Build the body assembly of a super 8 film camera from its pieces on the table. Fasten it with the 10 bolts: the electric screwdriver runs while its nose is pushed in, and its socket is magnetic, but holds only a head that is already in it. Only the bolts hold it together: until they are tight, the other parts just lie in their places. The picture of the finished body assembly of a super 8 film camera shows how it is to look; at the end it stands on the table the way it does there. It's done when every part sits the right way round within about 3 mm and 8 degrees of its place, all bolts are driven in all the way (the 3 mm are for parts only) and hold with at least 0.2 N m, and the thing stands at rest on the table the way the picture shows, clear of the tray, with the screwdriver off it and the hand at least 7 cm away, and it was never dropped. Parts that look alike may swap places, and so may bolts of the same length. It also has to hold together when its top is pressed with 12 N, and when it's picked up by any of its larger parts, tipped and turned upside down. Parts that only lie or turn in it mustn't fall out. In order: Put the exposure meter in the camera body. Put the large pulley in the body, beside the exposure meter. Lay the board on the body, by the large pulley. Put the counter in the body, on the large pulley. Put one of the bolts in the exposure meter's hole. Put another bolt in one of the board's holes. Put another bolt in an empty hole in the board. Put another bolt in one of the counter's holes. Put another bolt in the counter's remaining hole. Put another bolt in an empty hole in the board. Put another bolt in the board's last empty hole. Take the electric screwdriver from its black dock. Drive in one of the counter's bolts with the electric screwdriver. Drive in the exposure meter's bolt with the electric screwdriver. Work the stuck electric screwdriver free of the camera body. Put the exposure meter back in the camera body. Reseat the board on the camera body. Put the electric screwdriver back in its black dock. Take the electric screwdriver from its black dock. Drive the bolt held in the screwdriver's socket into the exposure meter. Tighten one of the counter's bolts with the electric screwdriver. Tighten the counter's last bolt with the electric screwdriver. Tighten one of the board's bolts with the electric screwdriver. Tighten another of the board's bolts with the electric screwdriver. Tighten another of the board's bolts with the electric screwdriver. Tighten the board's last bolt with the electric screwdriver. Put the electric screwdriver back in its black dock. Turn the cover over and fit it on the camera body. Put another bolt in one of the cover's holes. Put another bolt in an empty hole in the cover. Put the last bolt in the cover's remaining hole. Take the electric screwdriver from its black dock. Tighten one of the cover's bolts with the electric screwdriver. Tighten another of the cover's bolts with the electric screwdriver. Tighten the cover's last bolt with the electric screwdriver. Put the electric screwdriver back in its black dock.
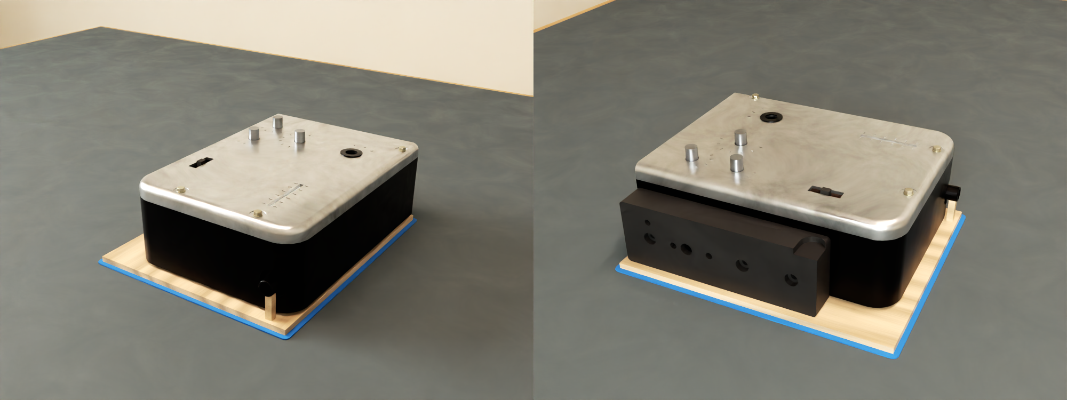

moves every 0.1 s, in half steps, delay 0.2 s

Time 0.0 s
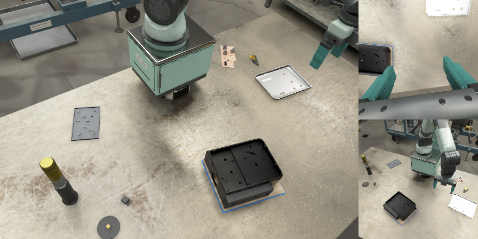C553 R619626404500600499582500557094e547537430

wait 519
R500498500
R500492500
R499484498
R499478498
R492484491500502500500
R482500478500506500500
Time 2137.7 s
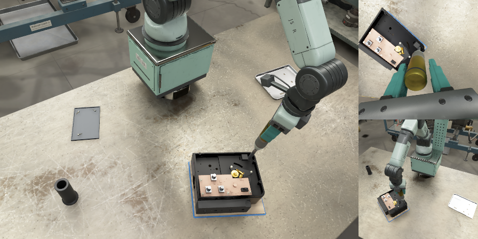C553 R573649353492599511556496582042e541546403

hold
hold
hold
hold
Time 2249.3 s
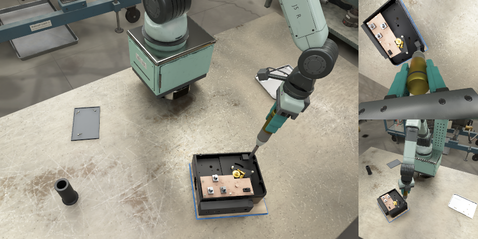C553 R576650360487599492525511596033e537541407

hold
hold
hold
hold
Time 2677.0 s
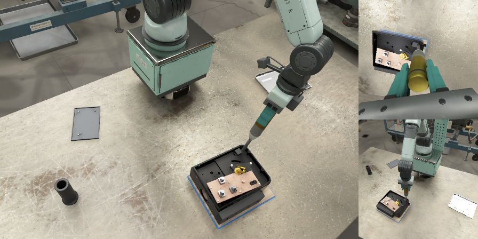C553 R572648363488599499564508577033e535539409

R511500495501500502500
R507500496500500500500
hold
R500498500497500495500
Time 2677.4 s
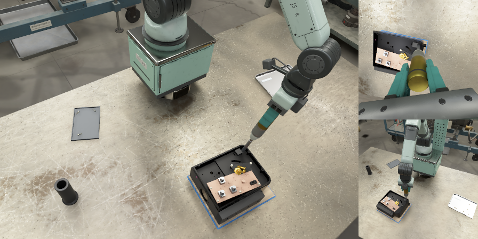C553 R574648363484599501564509577033e537540408

R497498502496498493500
R495498503495500492500
R493496504495500492500
R498500501496500493500
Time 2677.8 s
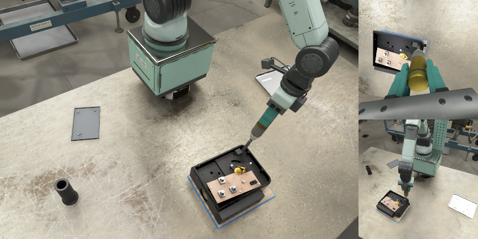C553 R573648363487599500564509577033e536539409

R500498500
R506498499500498500500
R508498495501500502500
hold
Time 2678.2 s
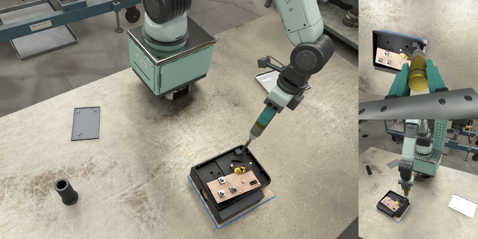C553 R572648364488599498564509576033e535538410

hold
R502502499
R502500499
hold
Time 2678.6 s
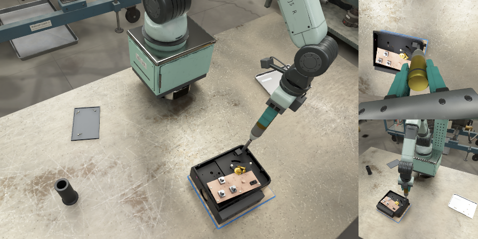C553 R573648363486599500564509576033e536539409

hold
hold
R502498499
hold
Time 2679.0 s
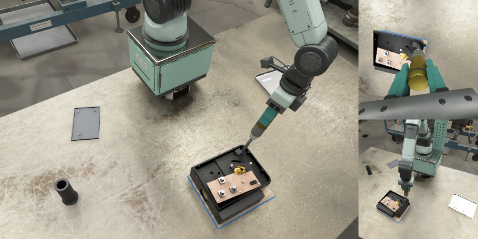C553 R573648363486599500564509576033e536539409

hold
hold
hold
hold
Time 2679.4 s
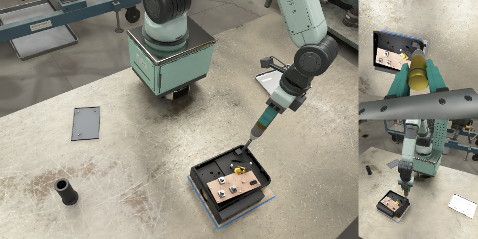C553 R573648363487599500564509576033e536539409

hold
hold
hold
hold
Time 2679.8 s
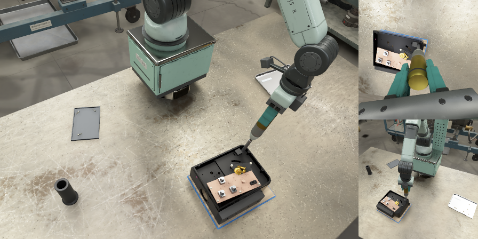C553 R573648363487599500564509576033e536539409

hold
hold
hold
R502504499
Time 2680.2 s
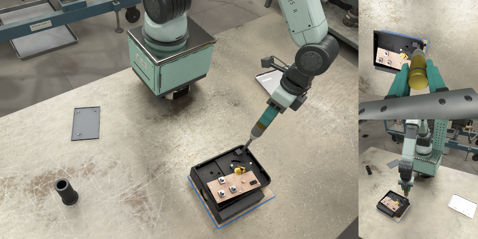C553 R573647363486599499564510576033e536539409

R502502499
hold
R497502499499498494500
R494498499497498492500
